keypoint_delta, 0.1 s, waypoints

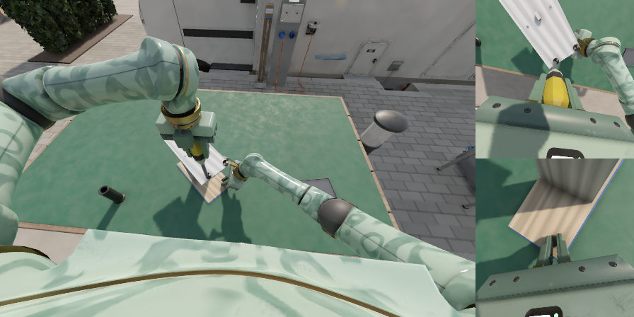R -61 657 302, -57 82 5, 9 0 100, 9. L -103 337 239, 0 100 1, 100 0 -8, 33. Base. Head 5 57. Camera 679, 0 84 55, 100 0 0

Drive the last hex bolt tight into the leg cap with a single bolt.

R501502500498499495499499504 L499500499470500502535500497 B500500500 E502500
